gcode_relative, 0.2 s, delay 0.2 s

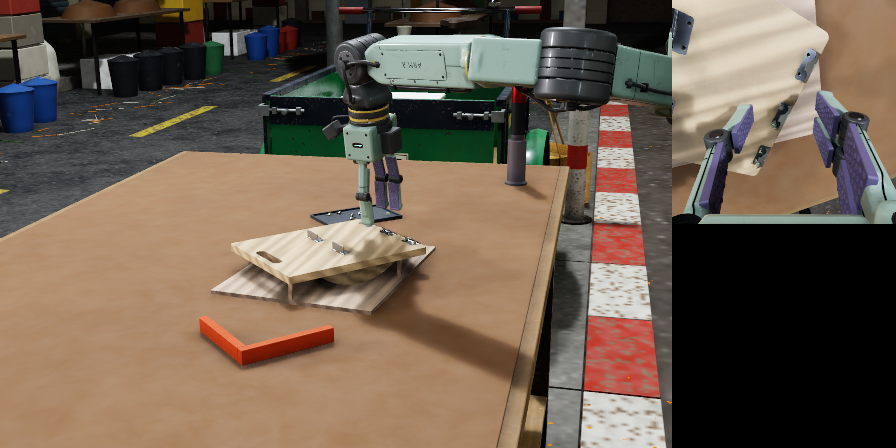R 726 89 85, -5 -15 -99, -29 -95 15, 58. Base. Camera 386 1511 483, 27 -92 -28, -96 -27 -2

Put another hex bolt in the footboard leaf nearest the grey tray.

G91 G1 X17.1 Y-25.5 Z4.7 A1.0 B-0.5 C-3.4 S21.6
